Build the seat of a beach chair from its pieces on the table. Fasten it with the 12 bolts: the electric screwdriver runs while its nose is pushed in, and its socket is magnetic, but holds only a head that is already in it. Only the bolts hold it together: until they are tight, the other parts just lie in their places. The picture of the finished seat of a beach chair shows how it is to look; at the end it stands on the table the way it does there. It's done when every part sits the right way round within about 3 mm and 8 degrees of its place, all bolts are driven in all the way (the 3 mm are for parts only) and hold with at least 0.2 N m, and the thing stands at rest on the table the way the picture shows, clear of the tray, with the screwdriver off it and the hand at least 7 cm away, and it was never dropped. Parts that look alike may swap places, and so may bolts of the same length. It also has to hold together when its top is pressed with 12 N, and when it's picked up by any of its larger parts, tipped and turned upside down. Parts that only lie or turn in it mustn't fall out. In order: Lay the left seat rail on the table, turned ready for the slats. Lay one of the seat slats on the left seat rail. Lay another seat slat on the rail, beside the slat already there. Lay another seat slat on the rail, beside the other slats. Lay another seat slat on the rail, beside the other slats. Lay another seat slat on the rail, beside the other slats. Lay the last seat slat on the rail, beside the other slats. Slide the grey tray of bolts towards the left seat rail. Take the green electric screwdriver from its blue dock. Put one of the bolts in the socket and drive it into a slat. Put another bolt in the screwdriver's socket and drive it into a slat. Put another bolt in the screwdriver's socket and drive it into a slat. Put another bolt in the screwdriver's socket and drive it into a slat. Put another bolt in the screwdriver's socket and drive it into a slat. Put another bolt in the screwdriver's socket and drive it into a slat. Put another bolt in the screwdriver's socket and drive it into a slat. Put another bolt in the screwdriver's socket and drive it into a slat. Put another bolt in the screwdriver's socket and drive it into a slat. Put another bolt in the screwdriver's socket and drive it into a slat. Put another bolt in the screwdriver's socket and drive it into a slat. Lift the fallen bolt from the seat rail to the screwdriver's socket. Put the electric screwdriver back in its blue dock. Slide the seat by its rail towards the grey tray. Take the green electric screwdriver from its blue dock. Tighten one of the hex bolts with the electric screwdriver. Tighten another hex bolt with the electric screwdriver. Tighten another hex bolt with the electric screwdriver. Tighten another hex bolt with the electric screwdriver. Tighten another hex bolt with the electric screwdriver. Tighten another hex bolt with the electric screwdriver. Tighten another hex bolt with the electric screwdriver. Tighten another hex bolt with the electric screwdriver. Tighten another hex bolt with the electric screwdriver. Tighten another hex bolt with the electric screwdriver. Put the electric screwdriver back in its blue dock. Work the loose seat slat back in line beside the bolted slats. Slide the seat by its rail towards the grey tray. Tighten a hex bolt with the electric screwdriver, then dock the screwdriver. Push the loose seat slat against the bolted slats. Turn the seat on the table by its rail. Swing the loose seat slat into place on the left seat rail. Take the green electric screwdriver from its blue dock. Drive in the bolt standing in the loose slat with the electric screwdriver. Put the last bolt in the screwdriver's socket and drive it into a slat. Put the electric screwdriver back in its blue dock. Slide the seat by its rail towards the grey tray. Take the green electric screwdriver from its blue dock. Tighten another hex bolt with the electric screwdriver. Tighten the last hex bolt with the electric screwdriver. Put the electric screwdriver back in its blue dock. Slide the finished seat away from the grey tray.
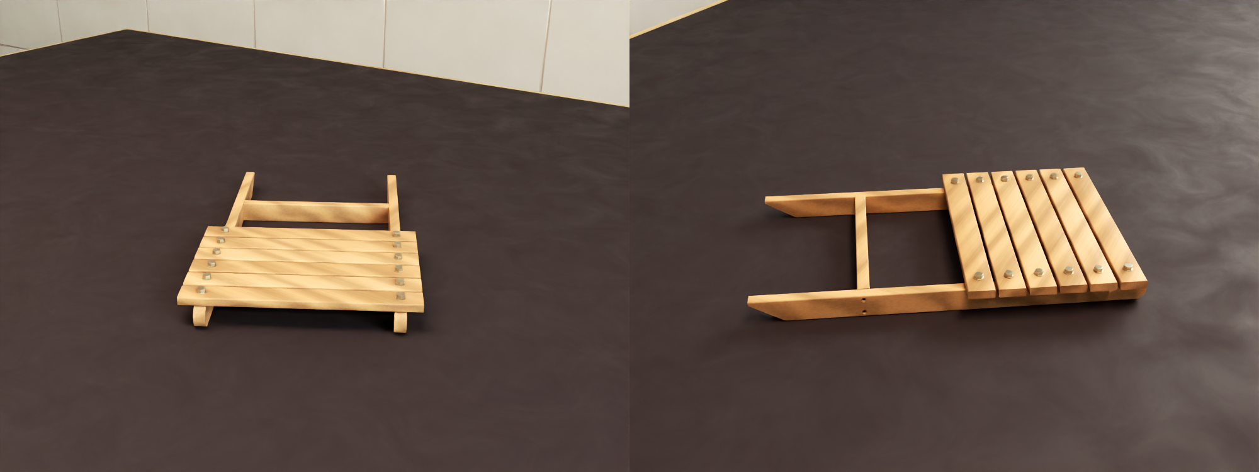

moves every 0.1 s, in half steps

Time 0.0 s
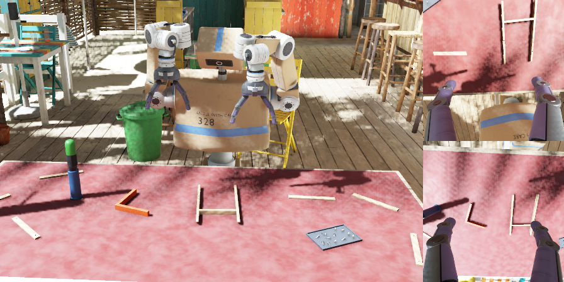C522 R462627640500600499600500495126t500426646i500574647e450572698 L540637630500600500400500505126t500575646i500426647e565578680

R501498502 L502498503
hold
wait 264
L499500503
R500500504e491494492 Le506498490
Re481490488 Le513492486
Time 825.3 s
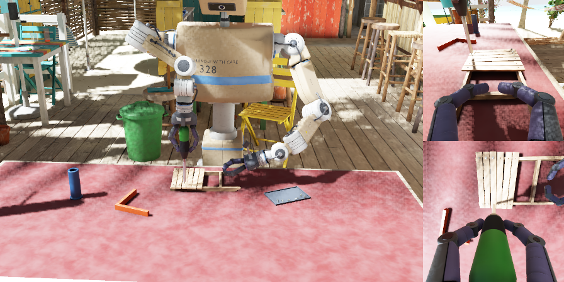C522 R477666636498600500600502495028t500478646i500522646e438568661 L513697652406535500500500600012t500515630i500486630e610648692

hold
hold
hold
hold
hold
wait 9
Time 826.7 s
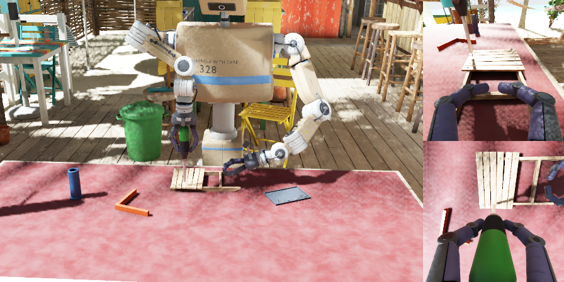C522 R477666636498600500600502495028t500478646i500522646e438568661 L513697652406535500500500600012t500515630i500486630e610648692

hold
R499496503
R499498503
hold
R498500501
Re506498499
R498500501
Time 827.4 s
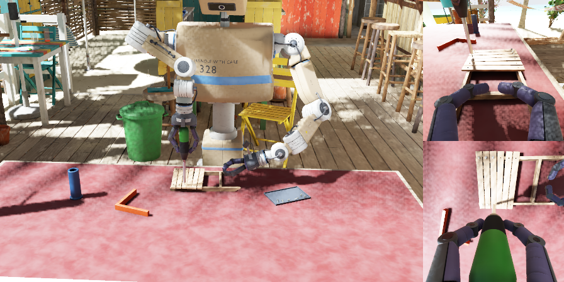C522 R476667636498600500600502495028t500478646i500522646e439568661 L513697652406535500500500600012t500515630i500486630e610648692

R499498503
hold
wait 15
R499496503
R499494503
hold
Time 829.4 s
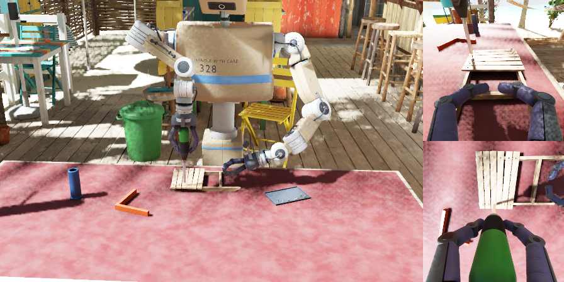C522 R476667636498600500600502495028t500478646i500522646e439568661 L513697652406535500500500600012t500515630i500486630e609648692

R499494503
hold
hold
R498498504
R498500504
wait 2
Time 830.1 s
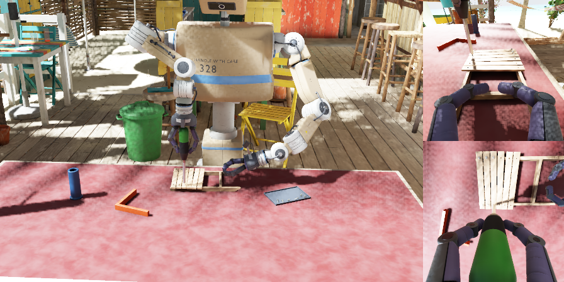C522 R476668636498600500600502495028t500478646i500522646e438568661 L513697652406535500500500600012t500515630i500486630e609648692

hold
Ri500460477
R499496503
hold
hold
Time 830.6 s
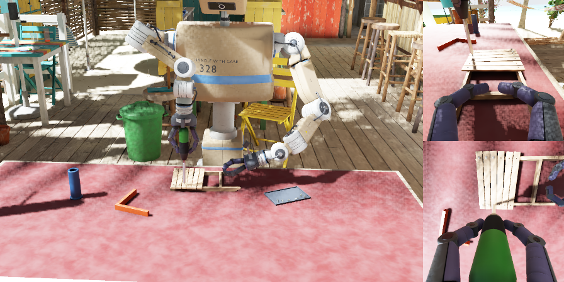C522 R476668636498600500600502495028t500478646i500522646e438568661 L513697652406535500500500600012t500515630i500486630e609648692

hold
hold
hold
hold
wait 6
R498496501
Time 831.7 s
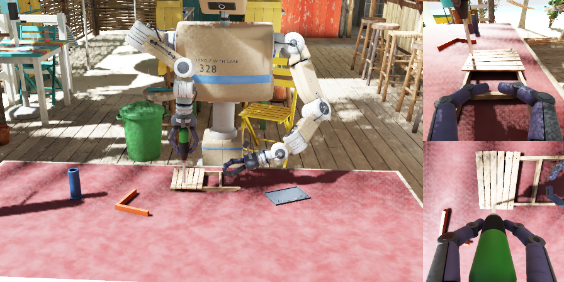C522 R476668636498600500600502495028t500478646i500522646e438568661 L513697652406535500500500600012t500515630i500486630e609648692

R498498501
hold
R499500503
hold
R499500503
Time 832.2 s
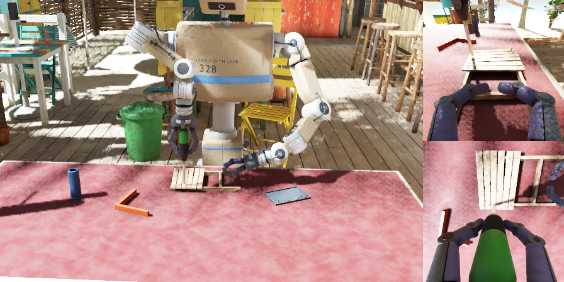C522 R476669636498600500600502495028t500478646i500522646e439569661 L513697652406535500500500600012t500515630i500486630e609648692

R499500503
R498500501
hold
hold
R499496503
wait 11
R499498503
R499500503
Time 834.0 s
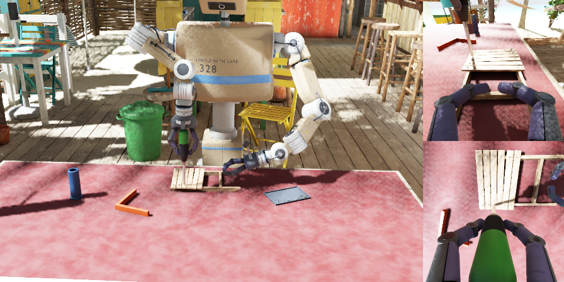C522 R476669636498600500600502495028t500478646i500522646e439569661 L513697652406535500500500600012t500515630i500486630e609648692

R501504502
R501506502
R499506503
hold
Ri500460478
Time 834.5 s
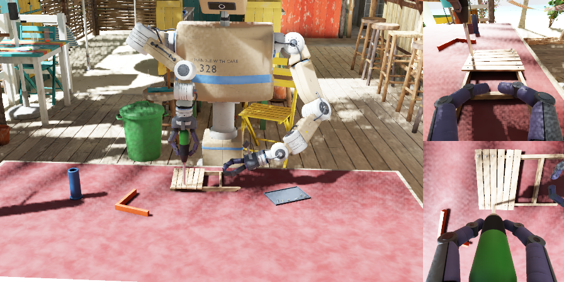C522 R476670636498600500600502495028t500478646i500522646e439570660 L513697652406535500500500600012t500515630i500486630e609648692

hold
hold
R498504504
hold
hold
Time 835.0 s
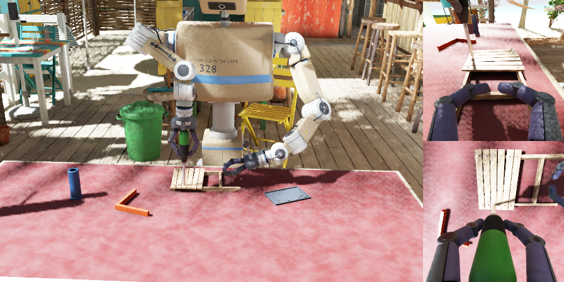C522 R476670636498600500600502495028t500478646i500522646e439570660 L513697652406535500500500600012t500515630i500486630e609648692

hold
hold
hold
R498504504
hold
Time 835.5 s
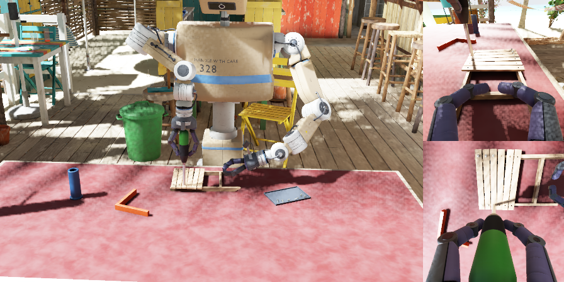C522 R476670636498600500600502495028t500478646i500522646e439570660 L513697652406535500500500600012t500515630i500486630e609648692

hold
R499502503
R499504503
hold
hold
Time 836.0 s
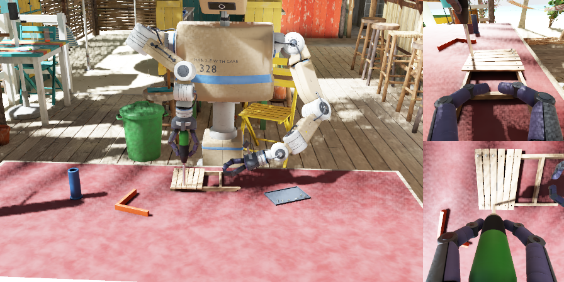C522 R476671636498600500600502495028t500478646i500522646e439570660 L513697652406535500500500600012t500515630i500486630e609648692

R499502503
R499498503
R499496503
hold
hold
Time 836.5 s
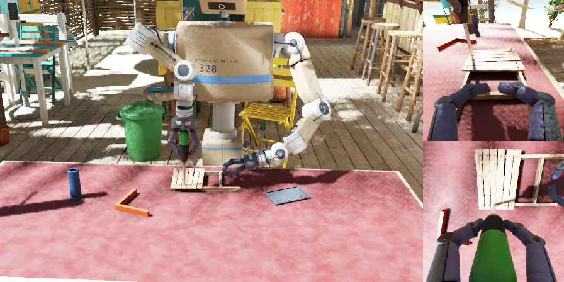C522 R476670636498600500600502495028t500478646i500522646e439570660 L513697652406535500500500600012t500515630i500486630e609648692

hold
hold
hold
hold
hold
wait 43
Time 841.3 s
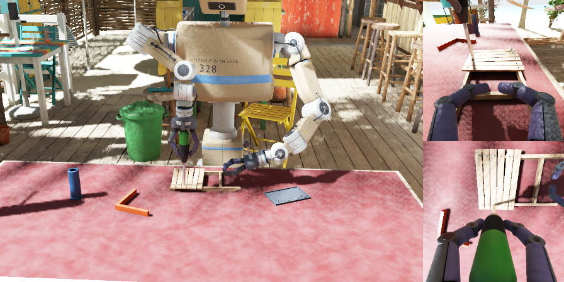C522 R476670636498600500600502495028t500478646i500522646e439570660 L513697652406535500500500600012t500515630i500486630e609648692

hold
hold
hold
hold
hold
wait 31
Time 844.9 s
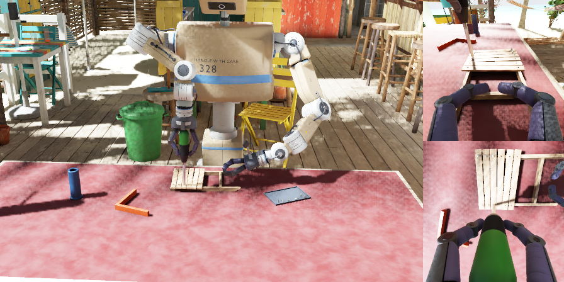C522 R476670636498600500600502495028t500478646i500522646e439570660 L513697652406535500500500600012t500515630i500486630e609648692

hold
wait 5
L501492502
R499498503 L509476499498500501500
R494498506496500498500 L519462496495502499500t500499500i500501500
R482498517489500488500 L525462495482508497500
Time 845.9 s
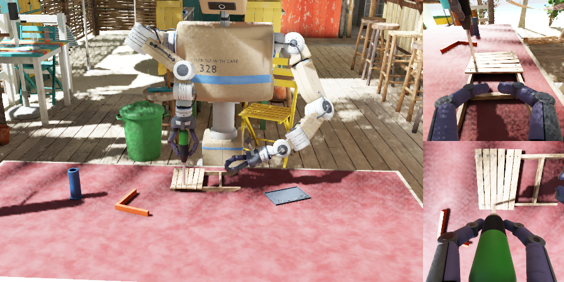C522 R476670636499600498600501495028t500478646i500522646e438570660 L515693652406535500501503600012t500514630i500486630e612647693

R469500530478500478500 L527466491467514491500
R464504537472500472500 L534468487445522485500
R463508540471500470500 L545470486431530480500i500501500
R467512540474500471500 L551476484421540479500
R472512535476500475500e396554551 L553482483415548477500
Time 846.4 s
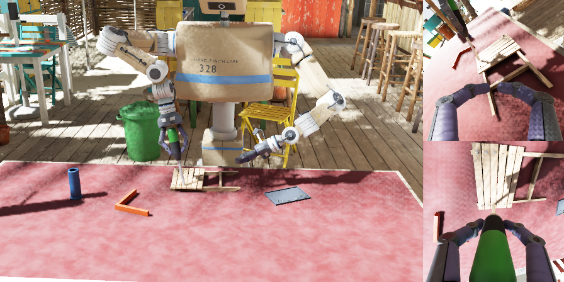C522 R468672645523594475597476498028t500478646i500522646e410574668 L527686648413549500530554579010t500514630i500487630e623638689

R482502520485500486500 L550488483414552476500e535450464
R492492507 L548490484419554475500i500501500
R500482500 L550490483419560473500t500499500
R502476503 L549494485422562473500
R506458503504500500500 L545494486427566473500t500498499i500503499
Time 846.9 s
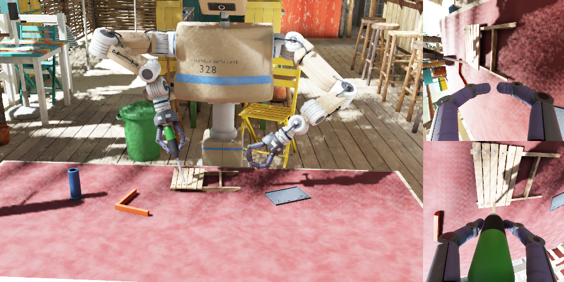C522 R466669646527592471596472499028t500478646i500522646e401576674 L539685643426568498568574501008t500513630i500488630e630626681

R515442503510498501500 L541496488429570474500t500499500i500500501
R540428502515498503500 L540498489434572474500
R567420503521498504500 L540498489436576473500i500501500
R584422505525496504500 L541496488438580473500i500499500
R586430505525496504500 L541496488443582473500
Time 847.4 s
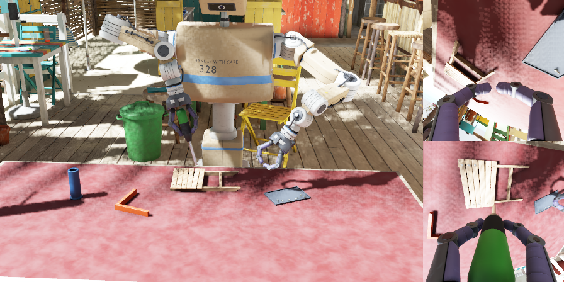C522 R481652647525596488597474497028t500478646i500522646e413563670 L551685640444583498552534422007t500512630i500489631e631617675

R576446507521498504500 L540498489447582473500i500499500
R562458508515498503500 L537498488449586472500i500501500
R547470505510498501500e551482492 L535496489453588471500t500499500i500501500
R533478504 L537494488458590471500
R515488503502500499500 L538496490464592470500
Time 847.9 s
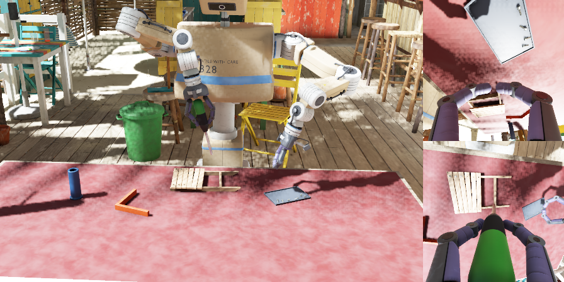C522 R494644648523597498597477495028t500478646i500522646e429556667 L562686636464593498480490402006t500511630i500489631e629609670

L540500489466594469500i500501500
L539502487471594470500
R498496504 L542504485476598470500
L544508484481598472500
L544514484486598471500
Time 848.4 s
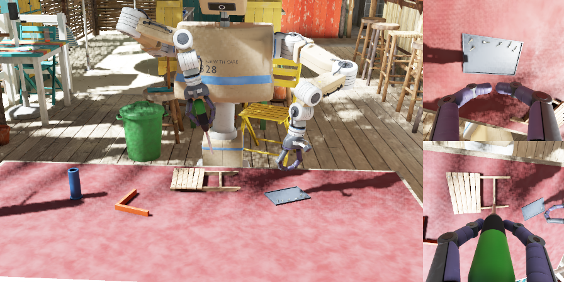C522 R494644648523597498597477495028t500478646i500522646e429557667 L574688632487599497411487456005t500511630i500490631e624602664

L543522487490598471500
L542528489492596470500e466488478
L538534490497586474500
L532536491501570478500
L525536495503550485500
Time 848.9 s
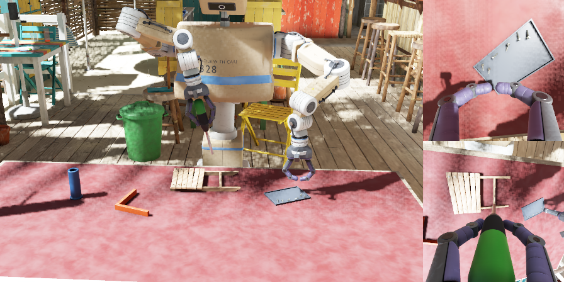C522 R494644648523597498597477495028t500478646i500522646e429557667 L585697628507600497405508530005t500511630i500490631e617601659

L517532497501532490500
L511528498
L508524498499504498500
L506514499
hold
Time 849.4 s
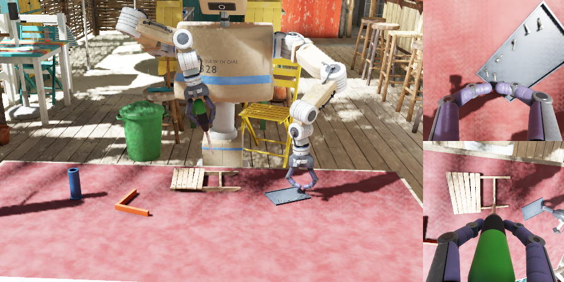C522 R494644648523597498597477495028t500478646i500522646e429557667 L588704627510599496409511539005t500511630i500490631e614604659

hold
hold
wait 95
L499498503
L498508501
L498518501
